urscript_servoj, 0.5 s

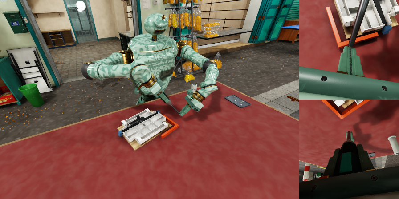R joints 112 52 -89 102 133 -75 -12, 562 -152 206, 15 56 -81, -98 18 -6, 33. L joints 92 12 -80 64 132 -82 143, 588 -53 84, -16 -62 -77, -97 25 0, 2. Torso joints 199. Base. Camera 1079 -452 598, -77 32 -55, 41 91 -5
servoj([1.9576, 0.9131, -1.5512, 1.7855, 2.3126, -1.3069, -0.2163]) # right
rq_move(178) # right
servoj([1.5975, 0.2148, -1.3945, 1.1216, 2.3060, -1.4226, 2.4924]) # left
rq_move(251) # left
set_torso([0.199])
set_base([0.000, 0.000, 0.0000])

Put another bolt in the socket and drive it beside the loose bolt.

servoj([1.9214, 0.9023, -1.5146, 1.7790, 2.2962, -1.3366, -0.4633]) # right
rq_move(255) # right
servoj([1.5874, 0.2120, -1.3938, 1.1115, 2.3060, -1.4207, 2.4812]) # left
rq_move(255) # left
set_torso([0.203])
